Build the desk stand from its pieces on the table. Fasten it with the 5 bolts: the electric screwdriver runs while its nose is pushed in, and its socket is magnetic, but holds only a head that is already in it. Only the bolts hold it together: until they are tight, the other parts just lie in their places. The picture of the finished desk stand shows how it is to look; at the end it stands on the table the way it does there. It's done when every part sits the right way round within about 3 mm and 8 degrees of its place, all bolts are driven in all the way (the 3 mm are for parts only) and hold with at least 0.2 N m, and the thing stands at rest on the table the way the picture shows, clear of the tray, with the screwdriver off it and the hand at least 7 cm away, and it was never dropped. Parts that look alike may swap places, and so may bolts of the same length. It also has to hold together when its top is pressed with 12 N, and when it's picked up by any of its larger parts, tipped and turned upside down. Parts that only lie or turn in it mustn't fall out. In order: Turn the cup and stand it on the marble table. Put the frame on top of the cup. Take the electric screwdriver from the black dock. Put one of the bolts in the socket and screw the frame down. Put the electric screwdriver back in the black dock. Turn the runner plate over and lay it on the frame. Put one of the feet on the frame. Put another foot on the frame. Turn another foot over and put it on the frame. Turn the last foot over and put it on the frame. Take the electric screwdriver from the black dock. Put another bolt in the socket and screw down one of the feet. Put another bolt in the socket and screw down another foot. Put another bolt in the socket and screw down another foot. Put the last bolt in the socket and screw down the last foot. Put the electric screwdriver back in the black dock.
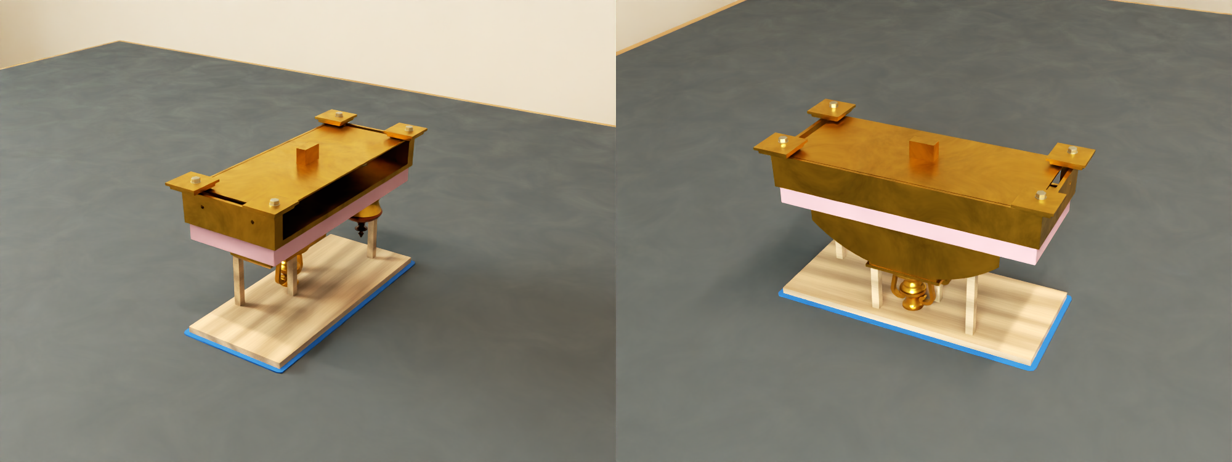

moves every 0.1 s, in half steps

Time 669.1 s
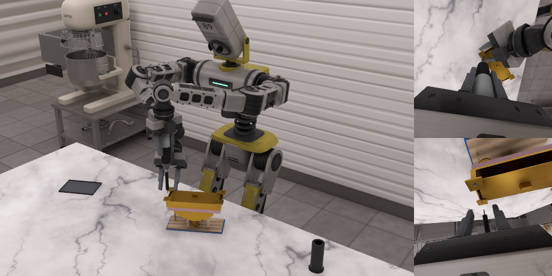C524 R461724633490574434599500485042e430650722 L461687631499600500581501559031e531647644

R499516487 L500516500
R498520484 L500516500
R496520484500502500500 L498514501
R497516488 L498510501
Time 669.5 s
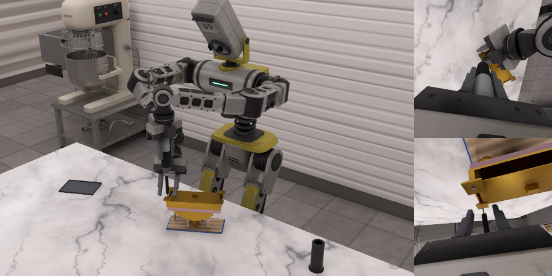C524 R460728629490574434599500485042e432653720 L461691631499600500581500559031e532649643

R499512492 L498504501
R500508496 L500500500
R501504497 L501500502
L501502502
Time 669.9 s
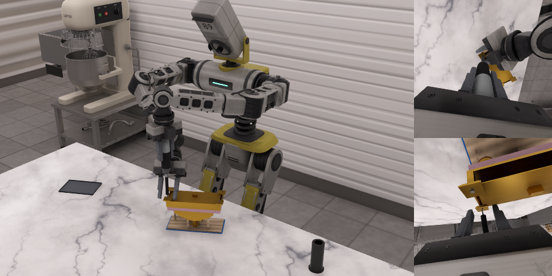C524 R460729628490574434599500485042e433655719 L461692631499600500581500559031e532650643

R500500500
L500500500
L500500500
L500502500
hold
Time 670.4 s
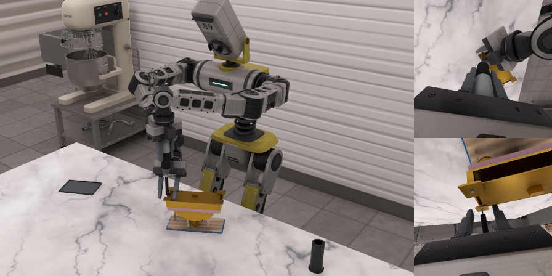C524 R460729628490574434599500485042e433655719 L461692631499600500581501559031e532650643

hold
hold
hold
hold
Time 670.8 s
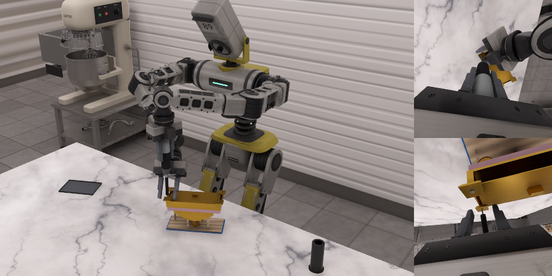C524 R460729628490574434599500485042e433655719 L461692631499600500581501559031e532650643

hold
hold
hold
hold
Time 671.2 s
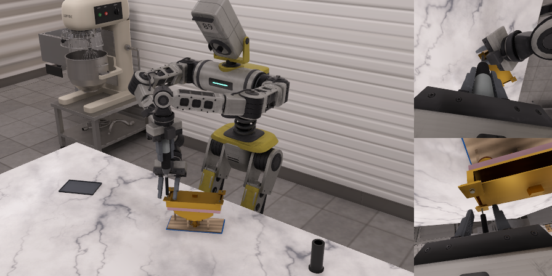C524 R460729628490574434599500485042e433655719 L461692631499600500581501559031e532650643

hold
hold
L499500498
L501496497
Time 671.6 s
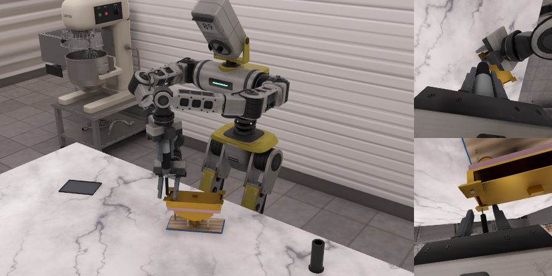C524 R460729628490574434599500485042e433655719 L461692631499600501581500559031e531650643

hold
R500500500
hold
L498498501
L498500501
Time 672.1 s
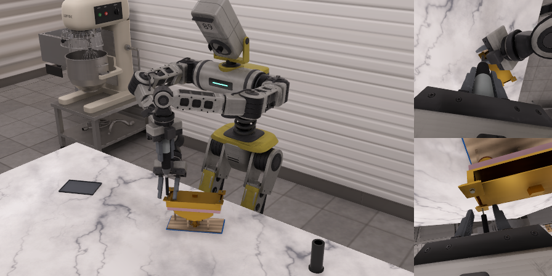C524 R460729628490574434599500485042e433655719 L461692630499600500581500559031e532650643

hold
L501500502
L501502502
hold
